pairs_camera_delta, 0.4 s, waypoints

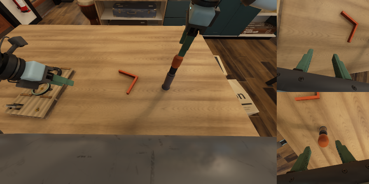R 158 -163 346, -4 50 86, 27 -83 49, 64. L -286 -35 375, 32 20 93, 95 2 -33, 50. Base. Camera 473, 0 -51 -86

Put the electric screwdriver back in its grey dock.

R: position x=+0 y=-2 z=-3 rotation rx=-0.3 ry=+0.2 rz=-0.2 | L: position x=+0 y=+0 z=+0 | base forward=+0 left=+0 turn_left=+0.0
